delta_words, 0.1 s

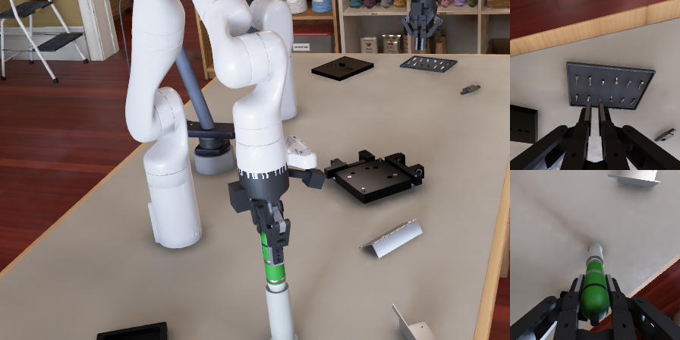R -50 659 1057, -1 100 0, 34 0 -94, 31. L 422 779 2339, -13 97 -22, 85 -1 -53, 10. Camera 851, -5 44 90, 99 12 0

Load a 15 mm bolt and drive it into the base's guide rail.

R right 0 tipaway 0 close 31 L right 3 down 12 away 17 tipnear 4 ccw 2 tipleft 3 open 1
